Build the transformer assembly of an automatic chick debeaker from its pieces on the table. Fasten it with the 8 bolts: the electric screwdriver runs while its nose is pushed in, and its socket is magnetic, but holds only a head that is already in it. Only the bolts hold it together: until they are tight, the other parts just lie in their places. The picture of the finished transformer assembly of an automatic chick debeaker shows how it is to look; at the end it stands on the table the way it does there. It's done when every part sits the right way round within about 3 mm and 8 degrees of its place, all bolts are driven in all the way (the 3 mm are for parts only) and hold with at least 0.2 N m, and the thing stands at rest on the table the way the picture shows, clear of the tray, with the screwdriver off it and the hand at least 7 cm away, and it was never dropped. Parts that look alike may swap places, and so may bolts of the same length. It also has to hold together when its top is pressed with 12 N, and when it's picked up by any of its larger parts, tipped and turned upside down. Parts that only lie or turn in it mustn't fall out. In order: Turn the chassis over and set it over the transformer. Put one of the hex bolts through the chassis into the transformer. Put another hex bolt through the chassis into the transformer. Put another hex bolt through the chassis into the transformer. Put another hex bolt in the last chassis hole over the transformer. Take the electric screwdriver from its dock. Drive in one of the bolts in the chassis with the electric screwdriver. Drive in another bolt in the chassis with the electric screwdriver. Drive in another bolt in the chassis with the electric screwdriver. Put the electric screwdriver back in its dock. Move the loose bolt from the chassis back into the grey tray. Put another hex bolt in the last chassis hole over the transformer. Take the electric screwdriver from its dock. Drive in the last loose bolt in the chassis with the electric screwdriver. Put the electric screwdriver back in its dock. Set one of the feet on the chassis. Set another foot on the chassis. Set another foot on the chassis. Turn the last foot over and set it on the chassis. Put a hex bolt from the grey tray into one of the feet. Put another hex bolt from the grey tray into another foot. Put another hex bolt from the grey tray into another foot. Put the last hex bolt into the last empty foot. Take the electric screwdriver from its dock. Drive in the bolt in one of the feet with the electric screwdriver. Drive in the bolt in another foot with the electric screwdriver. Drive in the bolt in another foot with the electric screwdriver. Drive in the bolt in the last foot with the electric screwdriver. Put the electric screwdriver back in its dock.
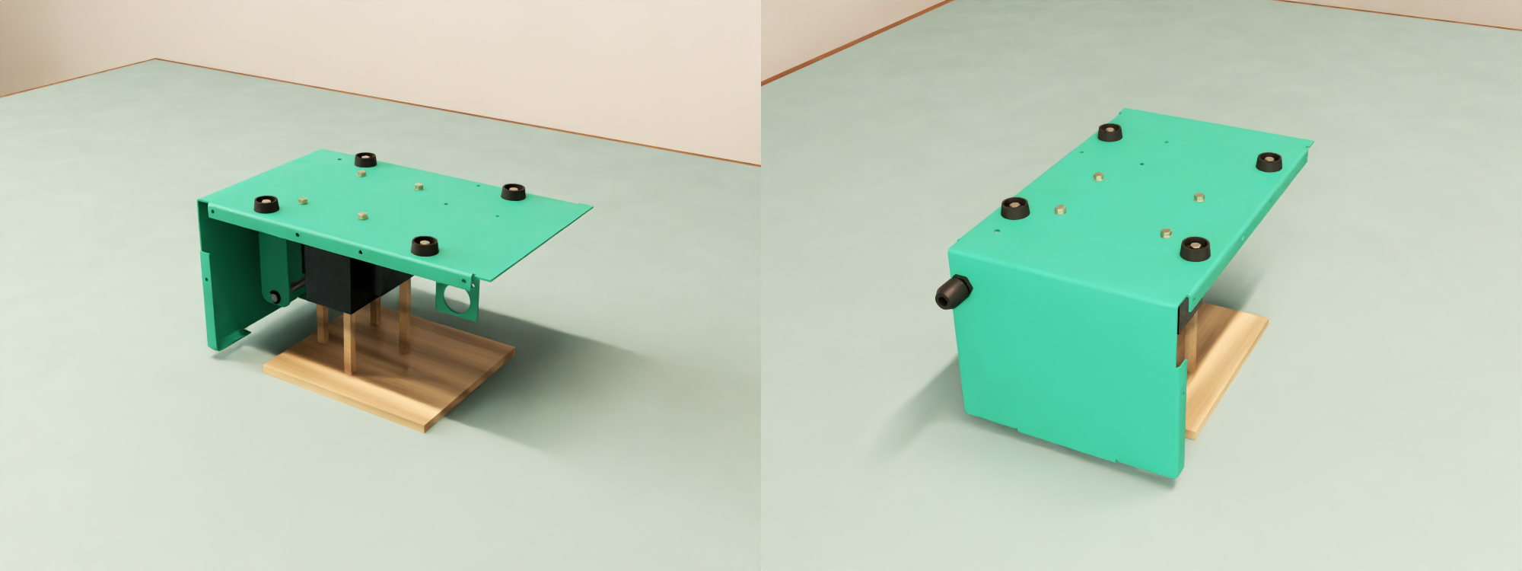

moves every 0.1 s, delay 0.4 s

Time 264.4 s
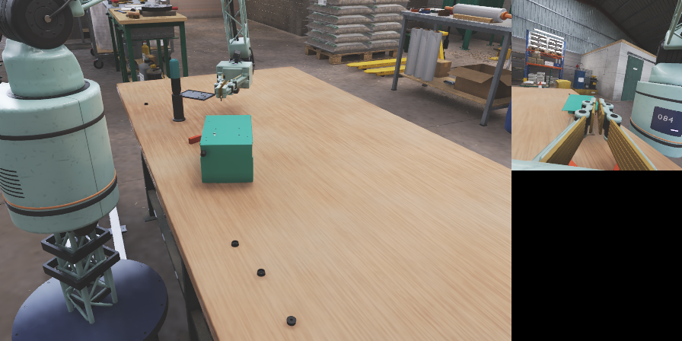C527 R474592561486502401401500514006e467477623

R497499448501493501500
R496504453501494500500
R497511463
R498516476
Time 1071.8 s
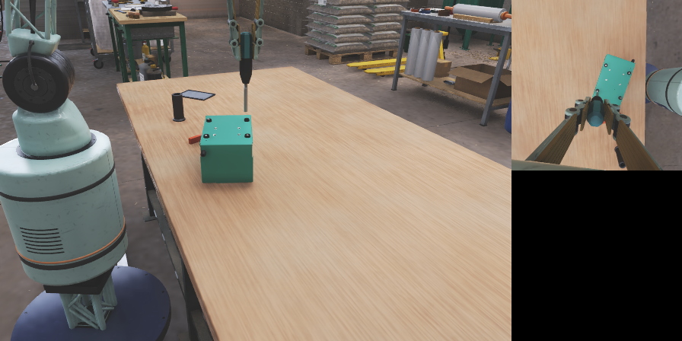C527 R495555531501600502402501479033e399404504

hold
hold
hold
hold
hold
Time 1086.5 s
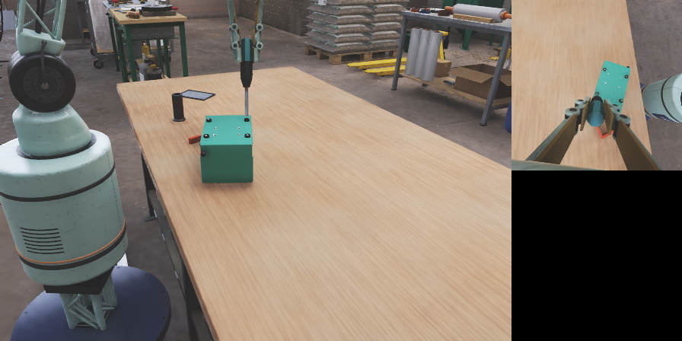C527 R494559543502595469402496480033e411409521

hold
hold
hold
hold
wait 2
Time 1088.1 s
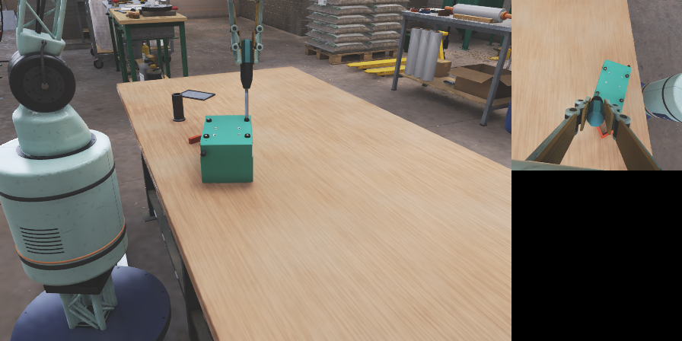C527 R495561543502595470402496480033e411409521

R500502499
R500503498
R500504499
hold
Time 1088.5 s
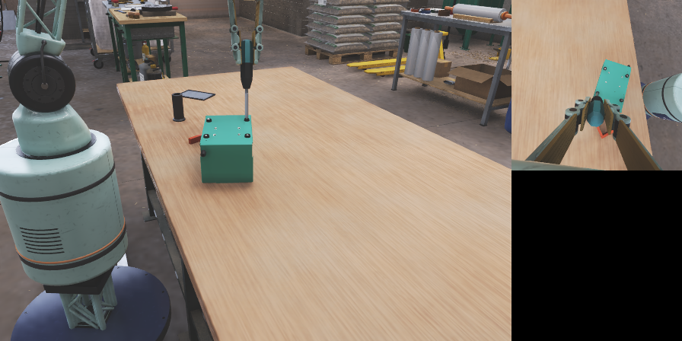C527 R495561543502595470402495480033e412409521

R500503499
hold
R500504498
R500503496501500500500
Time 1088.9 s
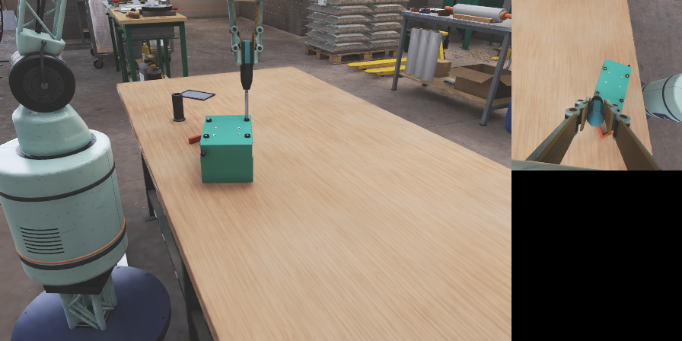C527 R495561543502595470402496480033e412409521

R501502492504500500500
R500500488507500500500
R500500487507500500500
R500501488506500500500
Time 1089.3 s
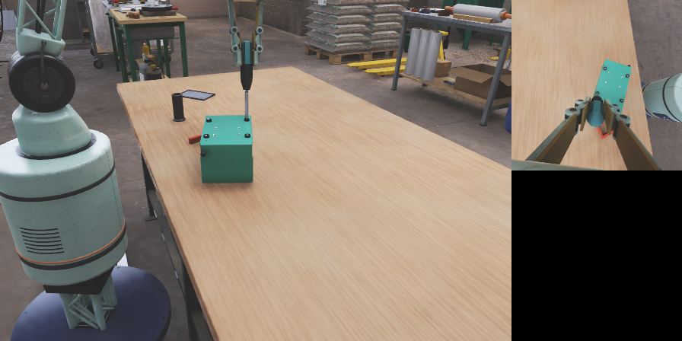C527 R495561543502595470402496480033e412409521

R501501489505500500500
R500501489505500500500
R499501489505500499500
R500501488505500499500
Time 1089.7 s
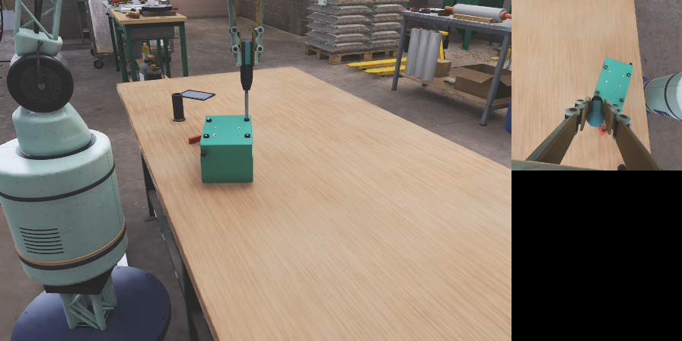C527 R495560539501598481402497479033e409407516

R501501489505500500500
R501501489506500501500
R500502489506500500500
R499502490505500499500
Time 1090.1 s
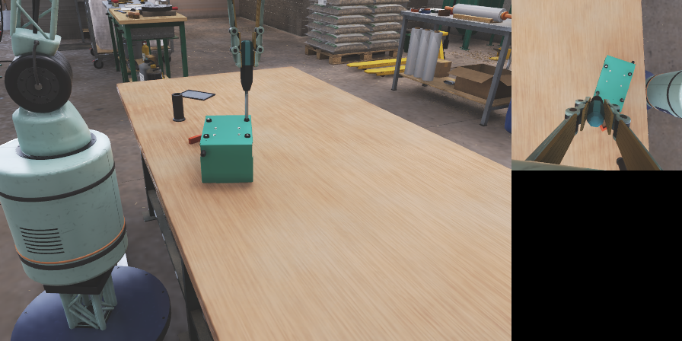C527 R495560534501600492402500479033e404406509

R500502492503500499500
R501501496501500500500
R501502498
R500503499
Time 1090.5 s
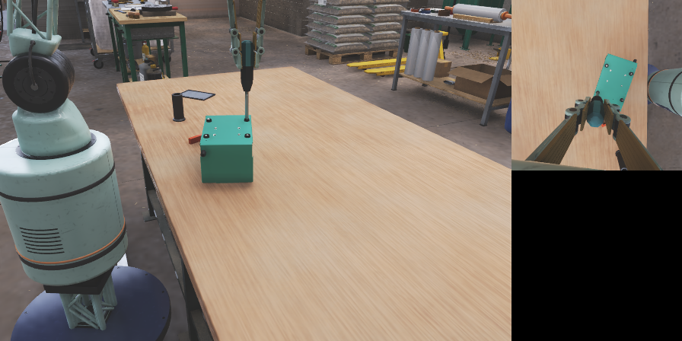C527 R495560530501600502402501479033e403405505

R500504500
hold
R500504500
hold
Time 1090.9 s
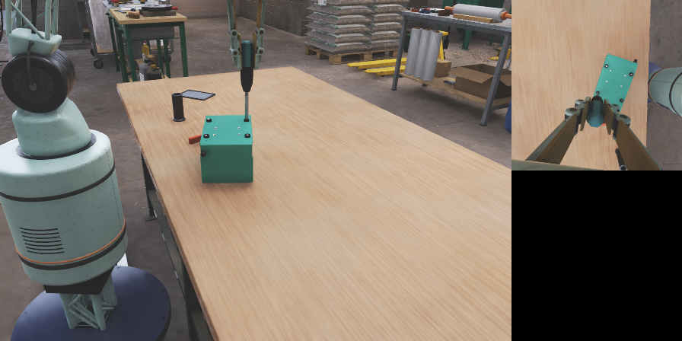C527 R495559528500600504402501479033e402405504

hold
R501504499
hold
hold
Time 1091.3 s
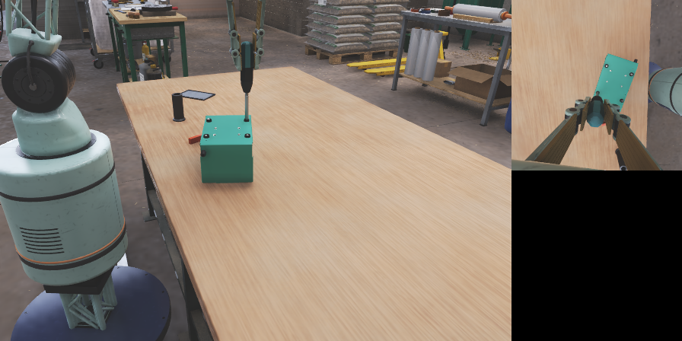C527 R495560528501600504402501479033e402405504

hold
R500504500
R500504499
hold
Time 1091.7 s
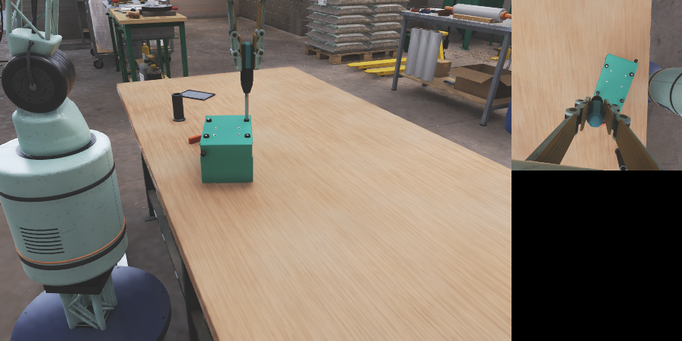C527 R495560528500600505402501479033e403405504

R500504499
hold
hold
R500504499
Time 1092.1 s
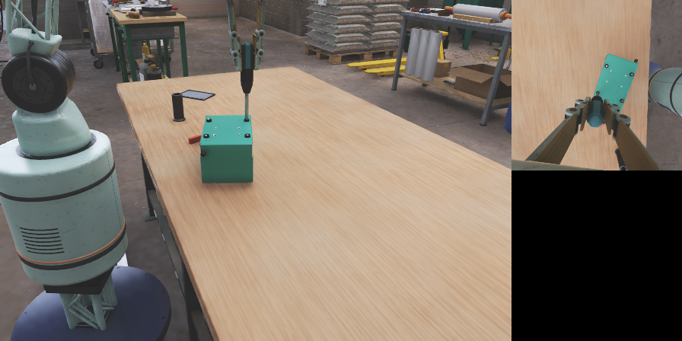C527 R495560528500600505402501479033e403405504

hold
hold
R500504500
hold
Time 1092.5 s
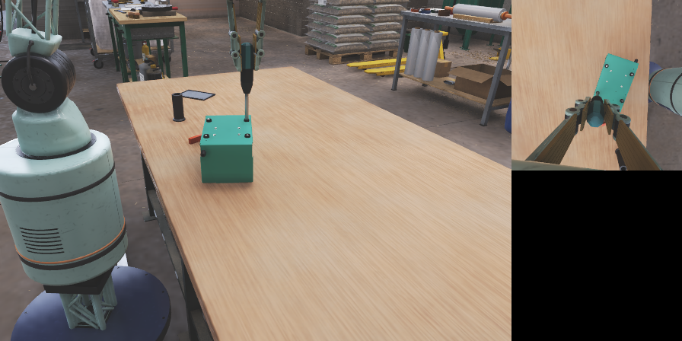C527 R495561528500600505402501479033e403405504

hold
hold
R500504499
hold
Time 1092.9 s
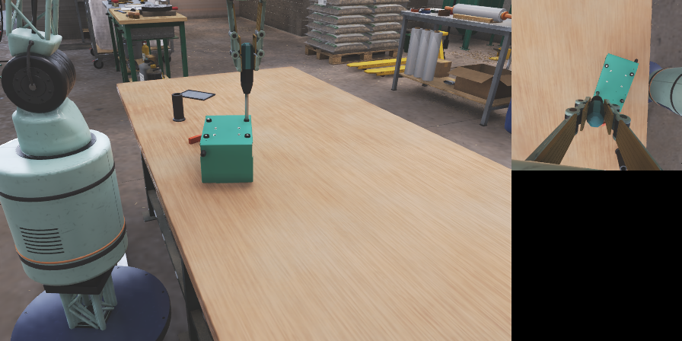C527 R495561528500600505402501479033e403405504

R500505500
hold
R500504500
hold
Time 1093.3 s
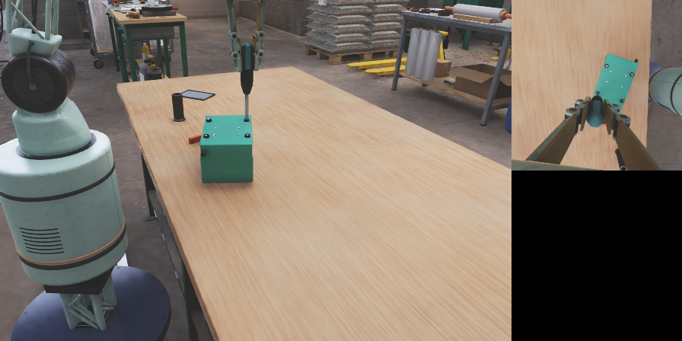C527 R495561528500600505402501479033e403405504

hold
R500505499
hold
hold
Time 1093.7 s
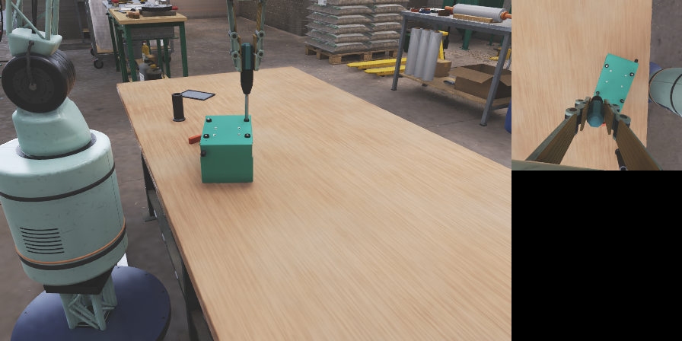C527 R495561528500600505402501478033e403405504

R500504500
hold
hold
hold
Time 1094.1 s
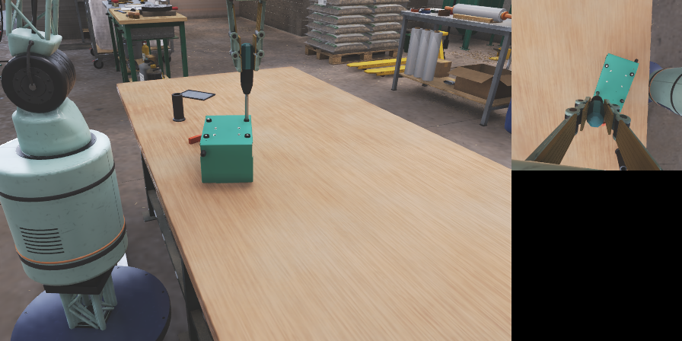C527 R495561528500600505402501479033e403405504

hold
hold
hold
hold
hold
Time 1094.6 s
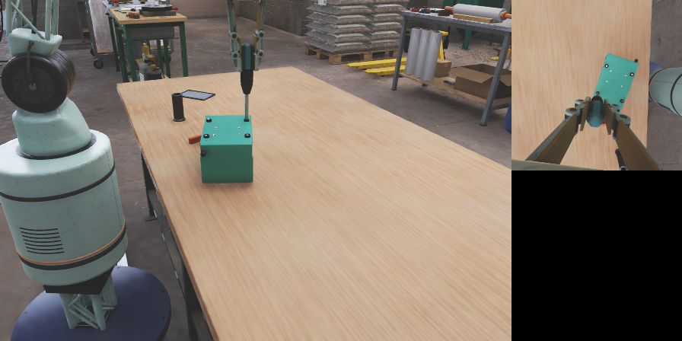C527 R495561528500600505402501479033e403405504

R500503499
R500496499
R499488499
R493480500
R485475502
R470475503
R458481504
R450488504
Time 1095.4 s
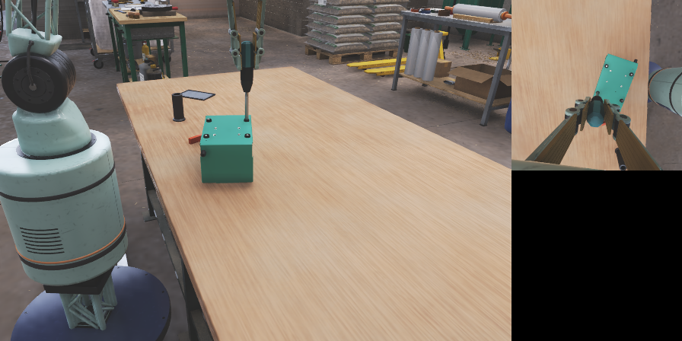C527 R495559527500600505402501479033e401405503

R453497504
R462508503
R474515502
R487517501
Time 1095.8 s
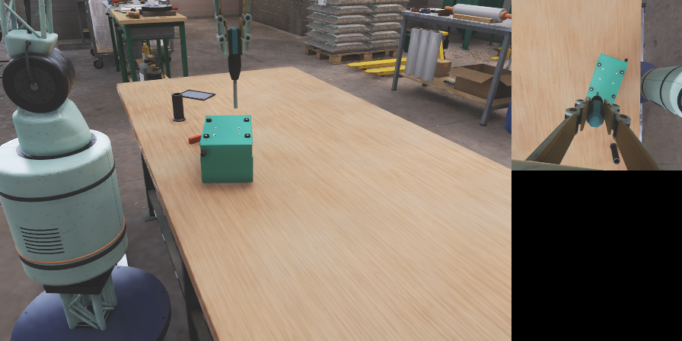C527 R484550528502600503402503479033e386402501

R496513500
R500507500
R500501500
hold
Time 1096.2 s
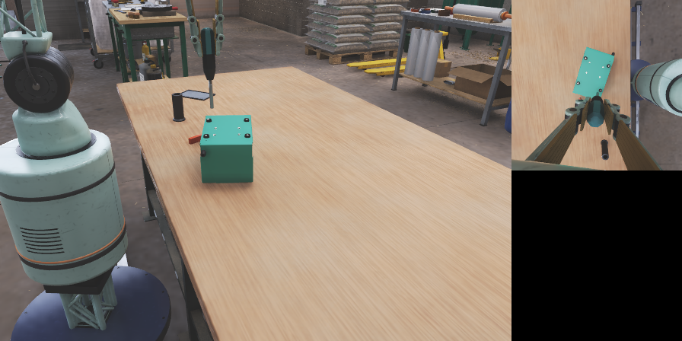C527 R468552530503600503402503479033e373401497

hold
hold
hold
hold
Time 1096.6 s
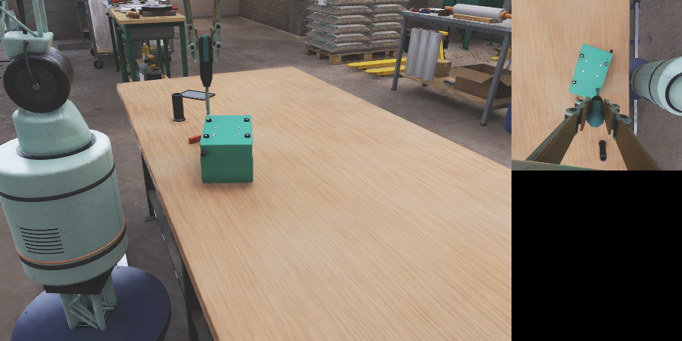C527 R467556530501600504402502479033e375401498

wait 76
R499499498
R499499494
R498500491
R498501489
R497501489
R498501490
R498501494
